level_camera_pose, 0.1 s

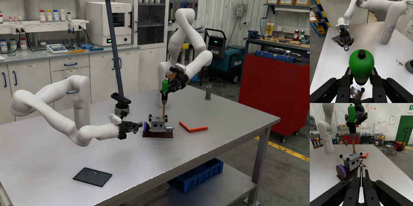R -63 667 1391, 76 9 64, 64 0 -77, 2. L 79 531 1568, -75 56 -36, -43 0 90, 34. Camera 804, 1 36 93, 100 -4 0
R484667598576509564564500423002 L520633642425556464457500590034

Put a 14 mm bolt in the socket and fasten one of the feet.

R484667598576509564564500423000 L518625640425556465457499590000
